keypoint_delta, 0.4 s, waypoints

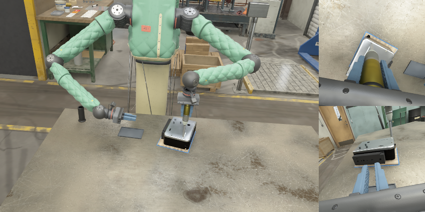R -102 925 1398, 99 13 -5, -5 0 -100, 14. L 189 798 1266, -1 100 0, -100 -1 5, 33. Base. Camera 1041, 3 51 86, 100 -5 0

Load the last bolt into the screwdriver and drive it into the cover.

R500500500500500501500499501 L501497500534501498468501501 B500500500
